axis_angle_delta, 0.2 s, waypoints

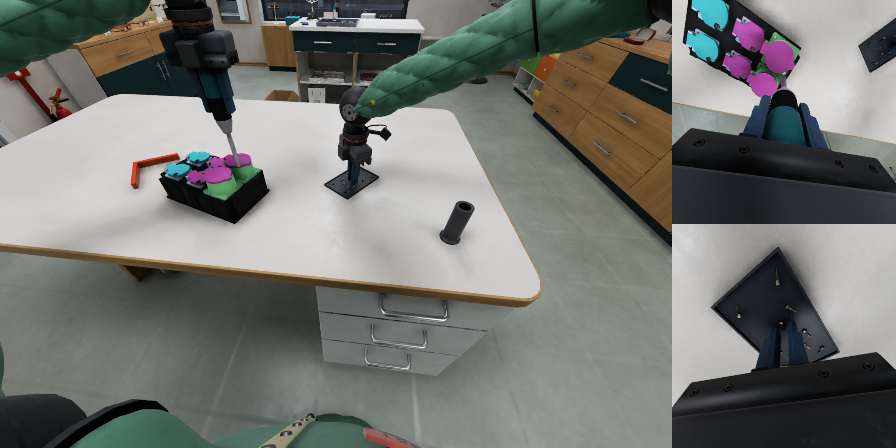R 766 33 15, 0 0 -100, -86 -51 0, 11. L 636 310 261, 0 0 -100, 0 -100 0, 36. Base. Camera 142 13 455, 69 8 -72, 12 -99 0

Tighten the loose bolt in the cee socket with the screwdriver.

right position: 0.0 0.0 -0.1; gripper: 1.1
left position: 0.0 0.0 -0.9; gripper: 3.0
base: 0.0 0.0 0.0
